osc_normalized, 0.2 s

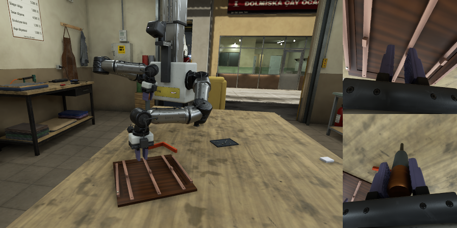R 300 -11 1022, 0 -21 -98, -100 0 0, 30. L 663 226 843, 0 0 -100, -83 55 0, 20. Base. Camera 1275 720 1235, -84 -48 -25, -50 87 2

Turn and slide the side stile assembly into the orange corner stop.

[0.000, 0.000, 0.000, 0.000, 0.000, 0.000, 1.00, 0.000, 0.000, 0.000, 0.000, 0.000, 0.000, 0.57, 0.010, -0.031, -0.143]
